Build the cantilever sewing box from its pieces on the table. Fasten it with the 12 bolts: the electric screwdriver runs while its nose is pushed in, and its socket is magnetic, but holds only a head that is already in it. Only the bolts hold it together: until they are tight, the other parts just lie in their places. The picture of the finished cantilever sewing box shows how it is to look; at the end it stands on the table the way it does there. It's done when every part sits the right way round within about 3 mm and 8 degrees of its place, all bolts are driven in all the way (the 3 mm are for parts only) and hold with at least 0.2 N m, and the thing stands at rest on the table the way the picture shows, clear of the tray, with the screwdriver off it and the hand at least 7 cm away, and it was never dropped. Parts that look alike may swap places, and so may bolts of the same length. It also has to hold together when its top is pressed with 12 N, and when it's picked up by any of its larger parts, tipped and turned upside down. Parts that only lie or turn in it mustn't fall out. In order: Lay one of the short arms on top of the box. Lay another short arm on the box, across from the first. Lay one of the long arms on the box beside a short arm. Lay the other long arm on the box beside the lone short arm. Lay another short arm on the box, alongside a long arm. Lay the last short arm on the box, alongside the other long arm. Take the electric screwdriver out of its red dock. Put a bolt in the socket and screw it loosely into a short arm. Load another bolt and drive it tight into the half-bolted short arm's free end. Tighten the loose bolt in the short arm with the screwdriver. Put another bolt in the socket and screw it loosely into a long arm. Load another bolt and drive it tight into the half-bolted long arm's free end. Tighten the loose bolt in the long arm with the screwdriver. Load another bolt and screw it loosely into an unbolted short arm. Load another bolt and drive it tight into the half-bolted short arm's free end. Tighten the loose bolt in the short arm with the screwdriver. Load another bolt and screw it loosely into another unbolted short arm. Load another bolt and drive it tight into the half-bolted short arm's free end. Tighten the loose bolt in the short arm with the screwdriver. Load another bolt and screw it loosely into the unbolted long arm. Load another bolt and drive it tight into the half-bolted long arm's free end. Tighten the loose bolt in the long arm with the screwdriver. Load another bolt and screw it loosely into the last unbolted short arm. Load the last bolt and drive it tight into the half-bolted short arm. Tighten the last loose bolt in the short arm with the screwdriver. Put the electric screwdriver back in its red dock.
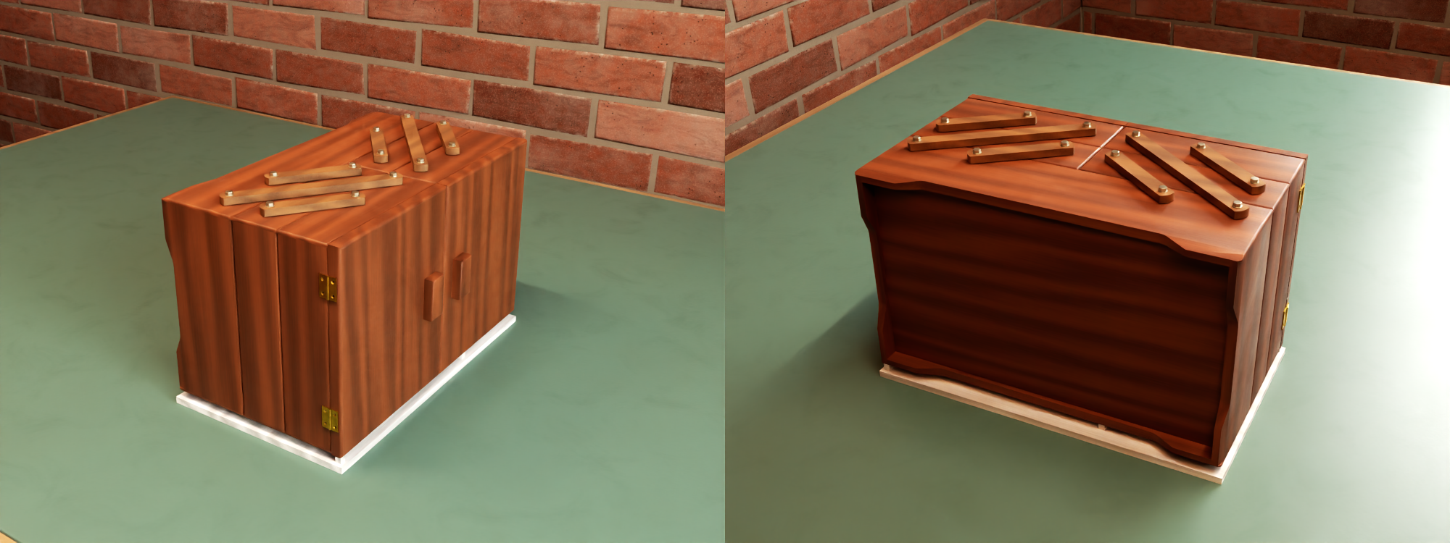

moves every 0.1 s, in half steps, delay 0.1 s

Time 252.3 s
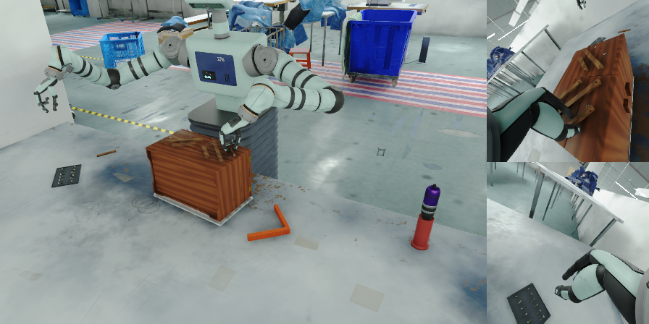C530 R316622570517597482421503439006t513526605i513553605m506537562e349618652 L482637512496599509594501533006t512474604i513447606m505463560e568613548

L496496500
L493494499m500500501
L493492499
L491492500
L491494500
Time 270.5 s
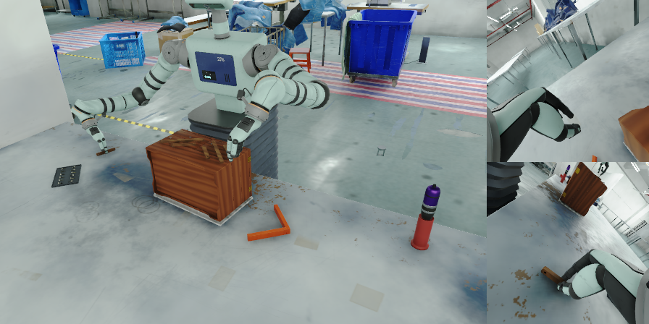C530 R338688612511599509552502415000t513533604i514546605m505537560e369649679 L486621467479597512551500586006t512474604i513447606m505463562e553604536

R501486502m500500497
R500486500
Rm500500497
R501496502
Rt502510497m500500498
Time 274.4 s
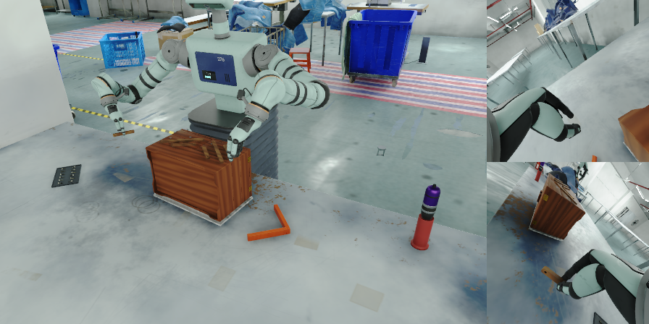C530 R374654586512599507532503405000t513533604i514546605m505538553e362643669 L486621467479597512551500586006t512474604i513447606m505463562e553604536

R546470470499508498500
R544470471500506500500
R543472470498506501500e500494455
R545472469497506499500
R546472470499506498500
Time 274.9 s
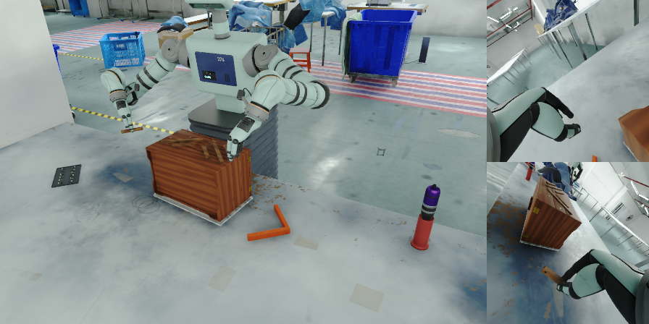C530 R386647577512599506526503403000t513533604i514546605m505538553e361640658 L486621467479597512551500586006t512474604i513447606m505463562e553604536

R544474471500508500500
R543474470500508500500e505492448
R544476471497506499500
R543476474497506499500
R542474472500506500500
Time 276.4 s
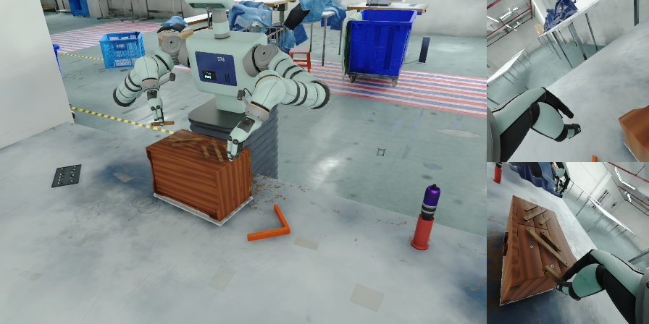C530 R423630550513599504506503400000t514533604i514546605m505538553e372625616 L486621467479597512551500586006t512474604i513447606m505463562e553604536

R544488471497508499500
R543494470499508498500
R543504470500506500500e542502468
R536516478498506501500
R527526487
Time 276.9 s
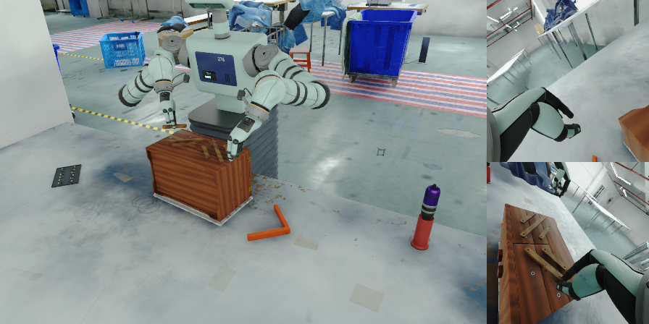C530 R435631541513599503499503400000t514533604i514546605m505538553e382624607 L486621467479597512551500586006t512474604i513447606m505463562e553604536

R515524495497504499500
R506516499
hold
R499500503500500500500
hold
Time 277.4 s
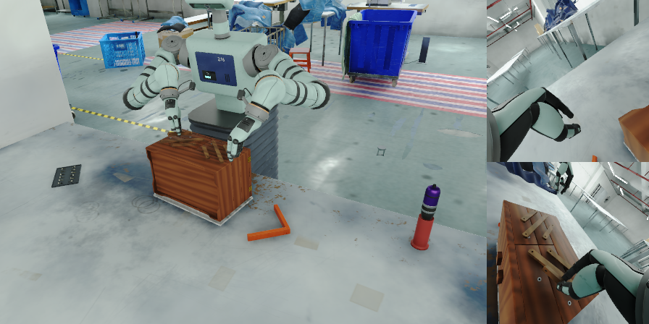C530 R437636540513599502497502400000t514533604i514546605m505538553e384626607 L486621467479597512551500586006t512474604i513447606m505463562e553604536

hold
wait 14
Rt500510497
hold
hold
hold
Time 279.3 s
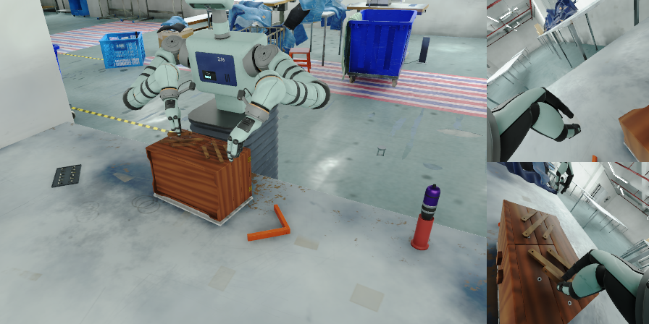C530 R437636540513599502497502400000t513532604i514546605m505538553e384626607 L486621467479597512551500586006t512474604i513447606m505463562e553604536

hold
hold
hold
hold
Rt501511496
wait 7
R499498503499498503500t501509497i501491497
R499500503501498506500t501508497i501492497
R499502503499498507500t501507498i501493498
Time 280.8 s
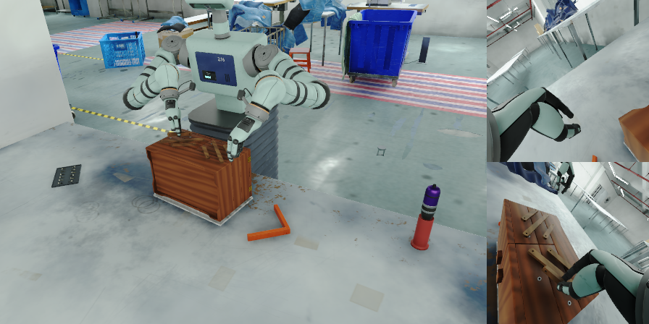C530 R437636540511599502498503400000t513533604i514546606m505538553e384626607 L486621467479597512551500586006t512474604i513447606m505463562e553604536

R499506503498496505500t501506498
R500508504500498504500i501493498m500500501
R500508504
R499504503t500505498
R499500503i501494498m500500501
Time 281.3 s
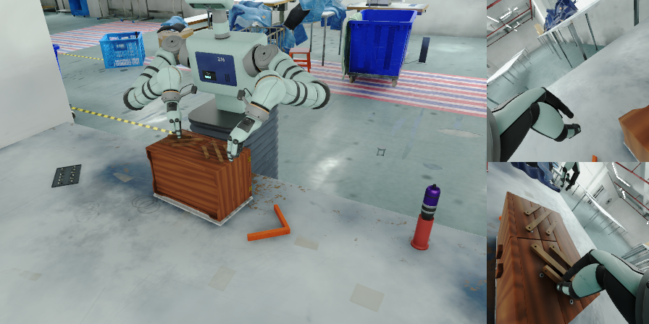C530 R437639540507600502500502400000t513532604i513546606m505538554e384627607 L486621467479597512551500586006t512474604i513447606m505463562e553604536

hold
hold
Rm500499501
Ri501495498
hold
hold
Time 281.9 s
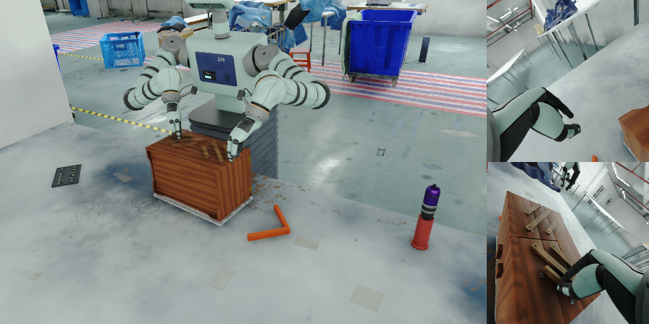C530 R437639540508600502499502400000t513532604i514546606m505537555e384627607 L486621467479597512551500586006t512474604i513447606m505463562e553604536

hold
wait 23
Rt500504499i500496499
Rt500501500i500499500
Rt500499500i500501500
Rt500499500i500501500
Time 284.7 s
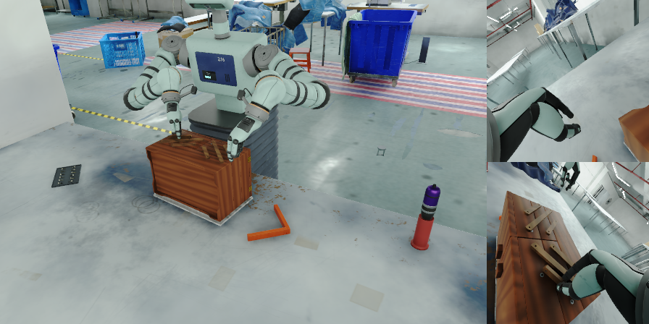C530 R437639540508600502499502400000t513531604i513547606m505537555e384627607 L486621467479597512551500586006t512474604i513447606m505463562e553604536

Rt500498500i500502500
Rt500497500i500503500
Rt500496500i499504500
Rt500497500m500500502
Rm500500504
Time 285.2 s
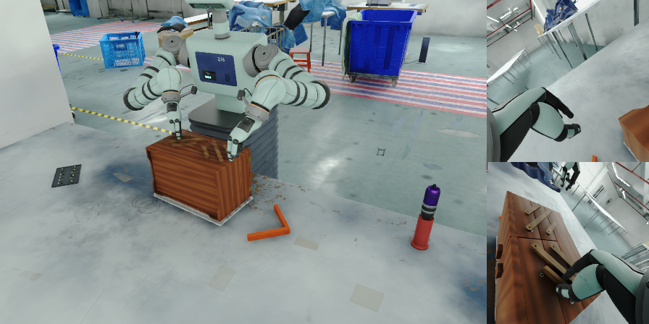C530 R437639540508600502499502400004t513527604i513551606m505537555e384627607 L486621467479597512551500586006t512474604i513447606m505463562e553604536

Rm500500504
Rm500500504
Rm500499503
Rt500499500m500500502
Rm500500502
hold
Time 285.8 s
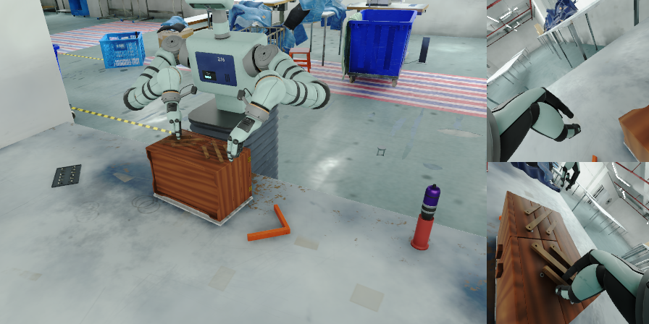C530 R437639540508600502499502400006t513526604i513552606m505536562e384627607 L486621467479597512551500586006t512474604i513447606m505463562e553604536

R500496504
R501492506
R503488510
R502488513
R500492513
R500492513
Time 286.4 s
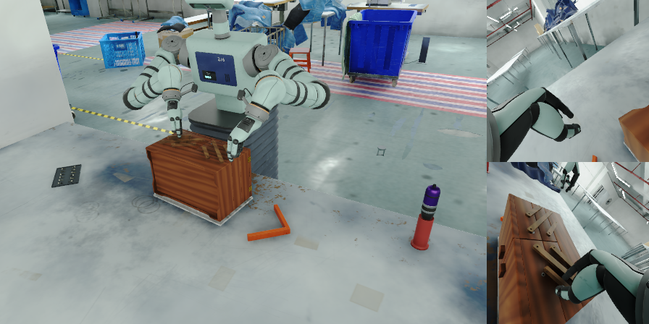C530 R438637541508600502500502400006t513526604i513552606m505536562e384626607 L486621467479597512551500586006t512474604i513447606m505463562e553604536

R500492513
R500488509
R499484503
hold
hold
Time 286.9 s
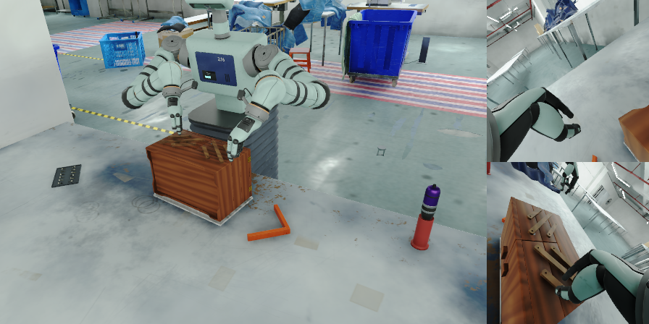C530 R438635543508600502499502400006t513526604i513552606m505536562e383625606 L486621467479597512551500586006t512474604i513447606m505463562e553604536

R499496503
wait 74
R487496506
R471494510497504499500
R449492514495508498500
R427488519495510498500e462514539
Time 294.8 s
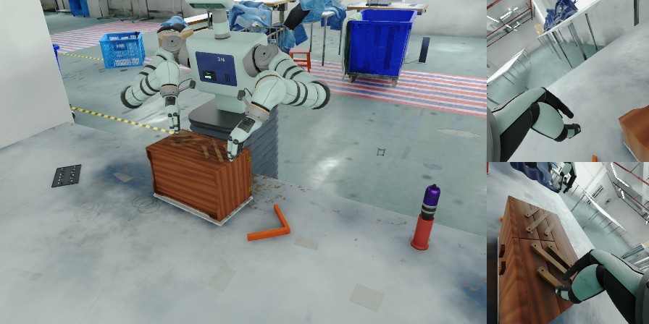C530 R433635543508600501497501400006t513526604i513552606m505536562e379626610 L486621467479597512551500586006t512474604i513447606m505463562e553604536

R413486523493512499500
R408486526493512499500
R406486527493512499500
R406488527493514499500
R405490525493514499500e465512560
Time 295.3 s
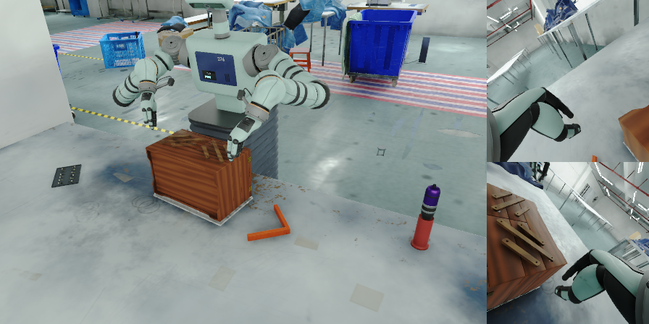C530 R409632549509599492486494401006t513526604i513552606m505536562e365628626 L486621467479597512551500586006t512474604i513447606m505463562e553604536

R404490523493514499500
R403490524493514499500
R404490523493512499500
R404490523492512497500e482510554
R405490525492514497500
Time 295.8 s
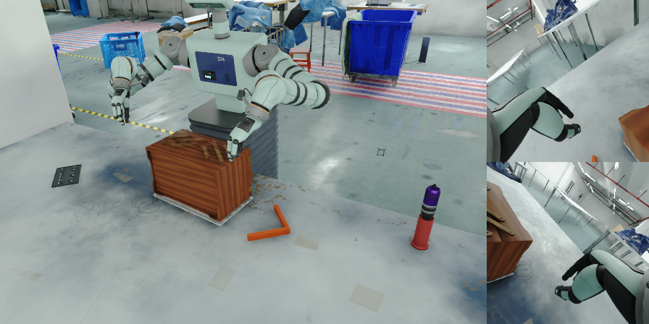C530 R382629555510598484474487404006t513526604i513552606m505536562e358630642 L486621467479597512551500586006t512474604i513447606m505463562e553604536

R406488527491514500500
R407486529491514500500
R406486527493514499500e493502539
R404488523493514499500
R404488523493514499500
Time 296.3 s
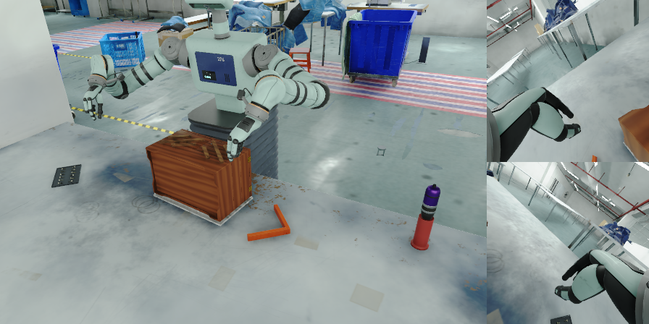C530 R356626561509596475462481410006t513526604i513552606m505536562e354630655 L486621467479597512551500586006t512474604i513447606m505463562e553604536

R405490525493514499500
R407488524491514500500e498502519
R408486526491514500500
R410488525493514499500
R414490521493512499500
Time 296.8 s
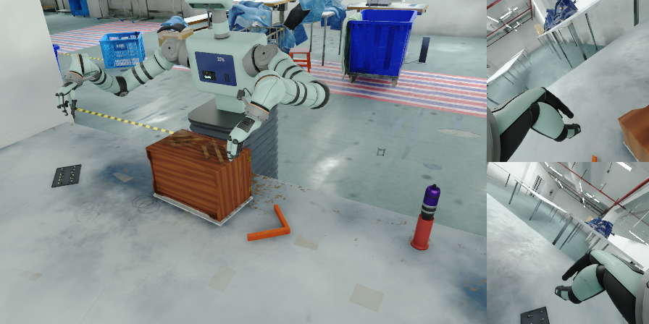C530 R329624567507594467450475417006t513526604i513552606m505536562e353629661 L486621467479597512551500586006t512474604i513447606m505463562e553604536

R432490516494510501500
R457492513496508500500e501500493
R479494508
hold
hold
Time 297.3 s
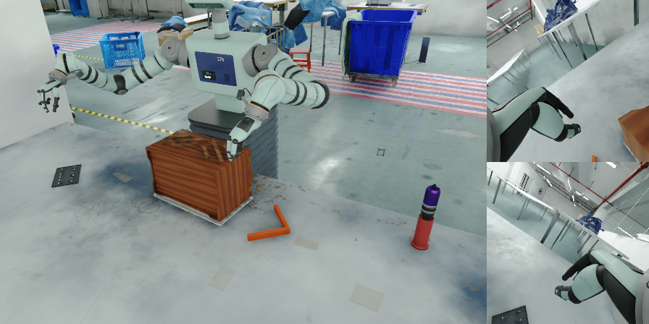C530 R316622570506593463445472421006t513526604i513552606m505536562e352628661 L486621467479597512551500586006t512474604i513447606m505463562e553604536

hold
hold
R501498502 B500501500
B498508500
B495518500
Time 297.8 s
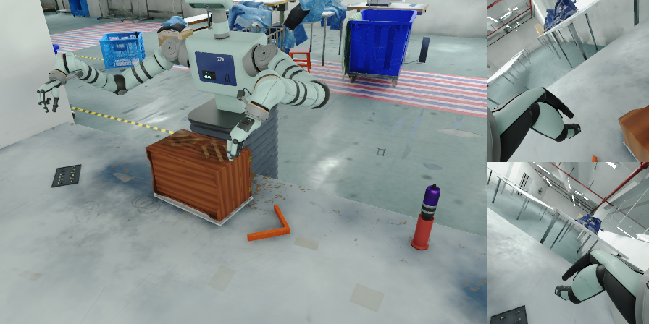C530 R316623570506593463445472422006t513526604i513552606m505536562e354628661 L486621467480597512551500586006t512474604i513447606m505463562e554604535

B492528500
B490538500
B487546500
B485552500
B484558500
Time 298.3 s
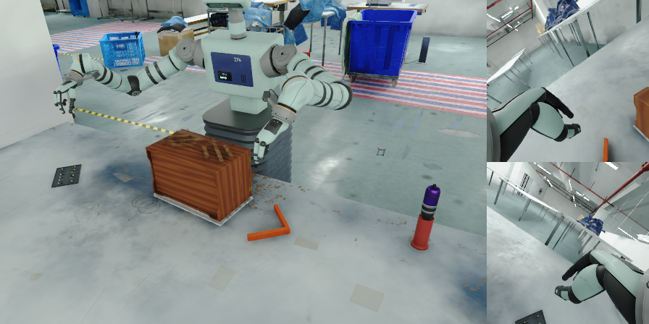C530 R339622564506593463445472421006t513526604i513552606m505536562e376628655 L510621461479597512551500586006t512474604i513447606m505463562e576604530

B484561500
B483562501
B483563501
B483561500
B484556500
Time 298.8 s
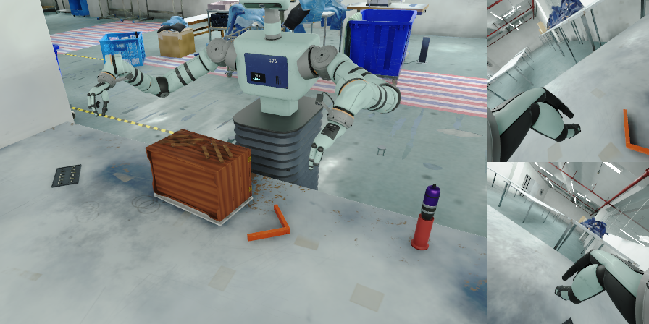C530 R374622554506593463445472421006t513526604i513552606m505536562e410628645 L544621451479597512551500586006t512474604i513447606m505463562e610604520

B486550500
B488544500
B491535500
B493525500
B496515500
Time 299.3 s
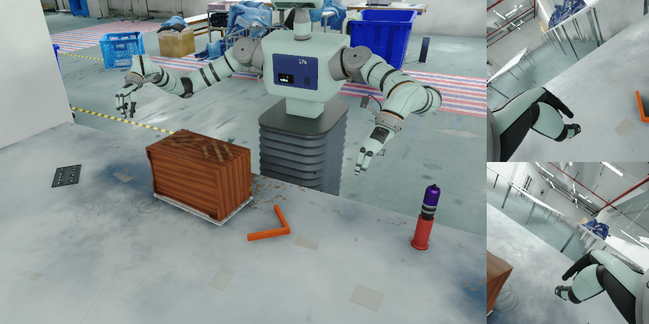C530 R396622548505593463445472421006t513526604i513552606m505536562e432628639 L567621445479597512551500586006t512474604i513447606m505463562e632604514

hold
hold
hold
hold
hold
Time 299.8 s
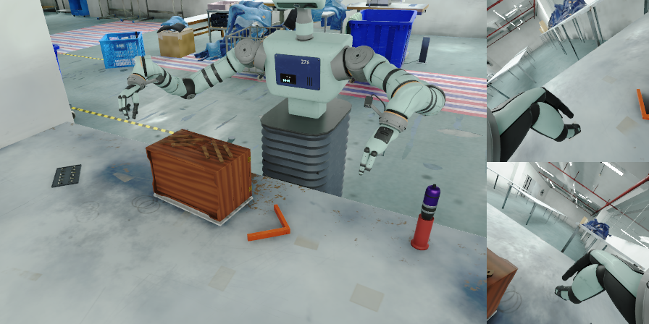C530 R396623548506593463445472421006t513526604i513552606m505536562e433628639 L567621445480597512551500586006t512474604i513447606m505463562e634604513

hold
hold
hold
hold
hold
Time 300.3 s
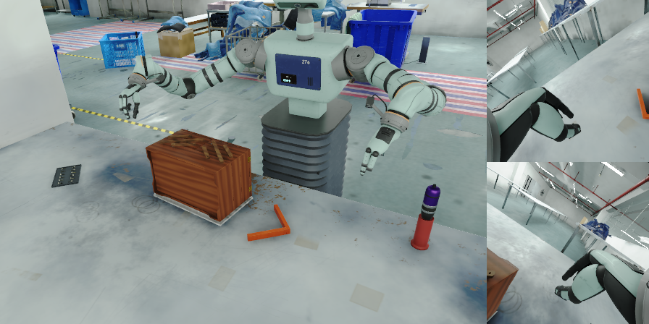C530 R397623548506593463445472421006t513526604i513552606m505536562e433628639 L567621445479597512551500586006t512474604i513447606m505463562e634604513

hold
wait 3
Lt500502501i500497501m500500502
Lt500511502i500487502m499499513
Lt500524502i502476502m498484533
Lt500531499i504471499m497461540
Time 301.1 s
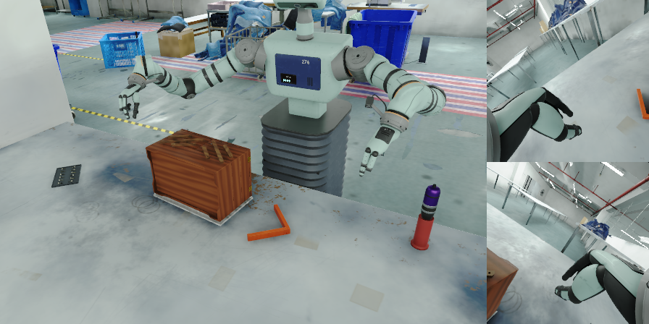C530 R397622548506593463445472421006t513526604i513552606m505536562e433628639 L567621445479597512551500586022t512484607i513435608m505462576e634604513

Lt500527496i505475496m500454529
Li506486497m502464512
Lt500508498i504493498m502478501
hold
hold
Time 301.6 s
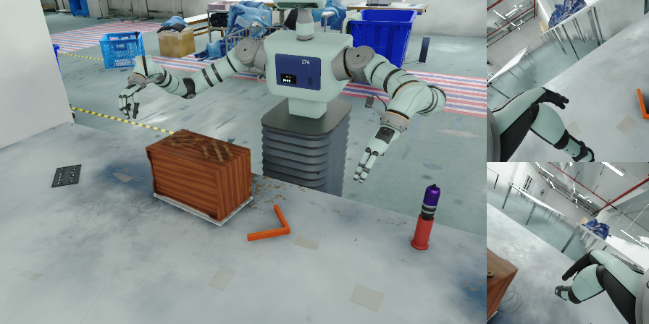C530 R397622548506593463445472421006t513526604i513552606m505536562e433628639 L567621445479597512551500586081t512511603i520412605m505413605e634604513

hold
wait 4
L502494504501500502500
L505482502501498506500
L513466503502494513500
L525450505504490521500
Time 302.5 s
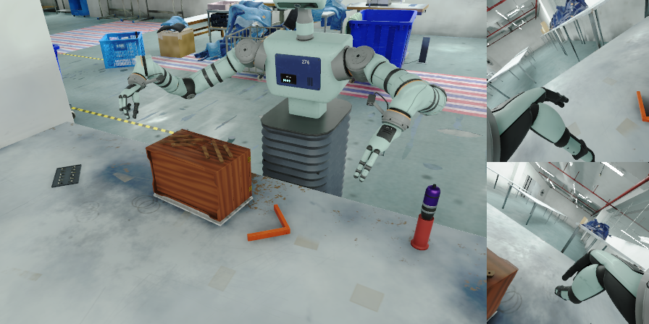C530 R397623547506593463445472421006t513526604i513552606m505536562e433628639 L568617445474596512549502587081t512511603i520411604m505411605e635603514

L541442506504488527500
L560446508506488530500
L573458513505486533500
L583474514505486533500
L587492513507486532500
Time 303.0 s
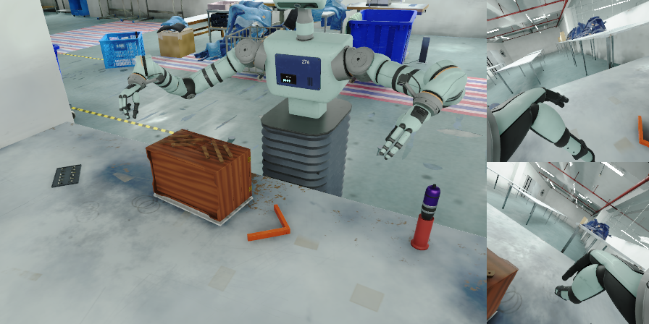C530 R397622548506593463445472421006t513526604i513552606m505536562e433628639 L584605447447584511536510593081t512511603i520411604m505411605e650601523

L587506513507486532500
L585518513505488533500e539548547
L584528516505488533500
L583536514507486532500
L581544515507486532500
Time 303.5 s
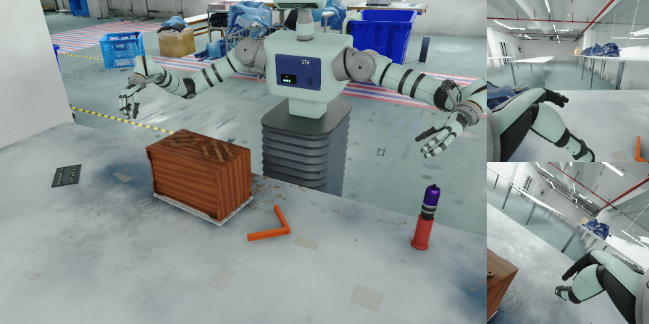C530 R397622548506593463445472421006t513526604i513552606m505536562e433628638 L607610450422562506519514597081t512511603i520411604m505411605e661613537

L575552516507486532500
L567558513507486532500
L557564512507488532500
L548572512507488532500
L537576511505486533500
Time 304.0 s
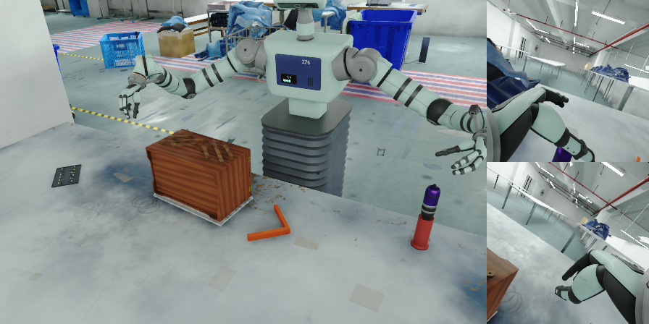C530 R397622548506593463445472421006t513526604i513552606m505536562e433628638 L625625453406535498502511599081t512511603i520411604m505411605e661631548

L524582508505486533500
L510584506507486532500
L495582503506486530500
L482574500505488529500
L470558499504490522500
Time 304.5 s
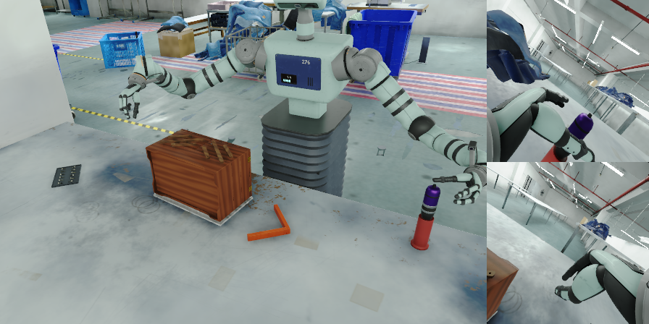C530 R397622547506593463445472421006t513526604i513552606m505536562e433628638 L627647453401505486487503599081t512511603i520411604m505411605e649648553

L462538496503492514500
L460518496502496508500
L458502496
L454498498
L453496496
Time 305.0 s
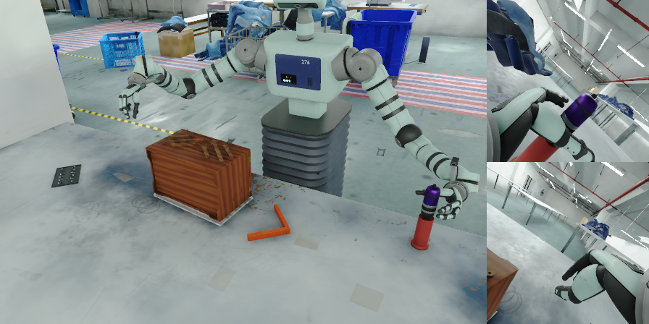C530 R397622548506593463445472421006t513526604i513552606m505536562e433628638 L616653451401498483483500599081t512511603i520411604m505411605e642654554

L455496496
L462496495
L471494496
L482496500
hold
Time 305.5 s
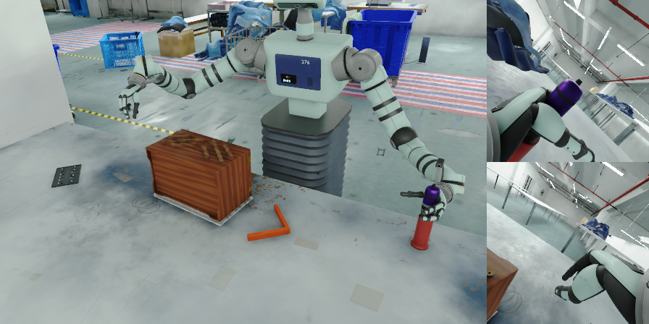C530 R397622547506593463445472421006t513526604i513552606m505536562e433628638 L606653450401498483483500599081t512511603i520411604m505411605e638655553

hold
hold
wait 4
L503498501498500501500
L504498498
L505496497
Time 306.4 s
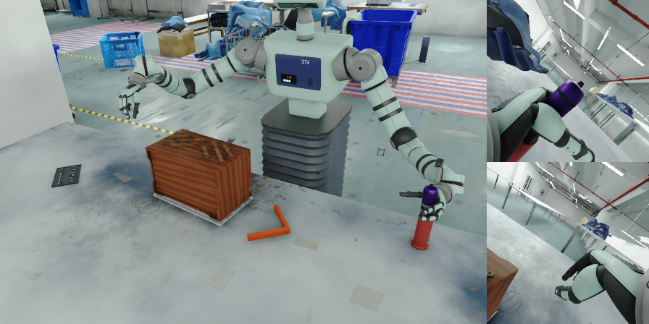C530 R397622548506593463445472421006t513526604i513552606m505536562e433628638 L607653450401498483483501599081t512511603i520411604m505411605e638655553

hold
L503496501
hold
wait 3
Li498500500m500513500
Li495500500m499539488
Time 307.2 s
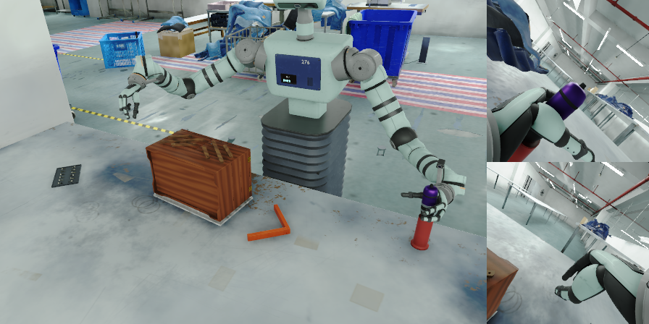C530 R397622548506593463445472421006t513526604i513552606m505536562e433628638 L607653449401498483483501599081t512511603i520411604m505413605e638655552

Li494500499m500547471
Li495500499m500538460
Lm502518468
hold
Lm500502488
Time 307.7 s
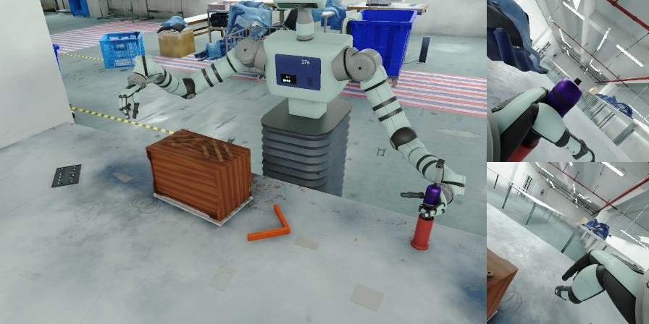C530 R396623548506593463445472421006t513526604i513552606m505536562e433628638 L607653449401498483483501599062t512511603i513411603m505462572e638655552

Lm500501488
L506498504t501500500m500501487
L505498506m500501486
L506498508m501501485
Lm500499487
Lm501500484
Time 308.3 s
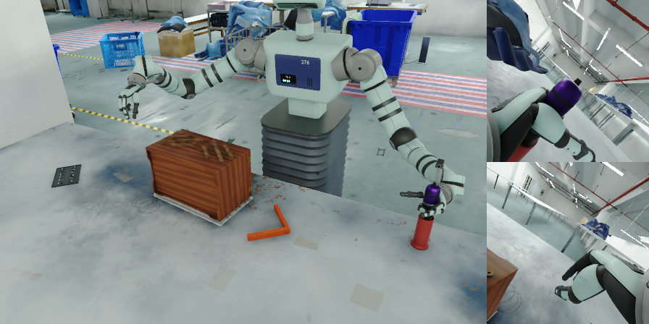C530 R396623547506593463445472421006t513526604i513552606m505536562e433628639 L607653449401498484484501599061t513511603i513411603m505463571e638655553

Lm500498485
Lm501498484
Lt500499500
Lm501498483
Lt499495501i499512502m500500488
Lm500501491
Lm500501492
Li500506501
Li500505500
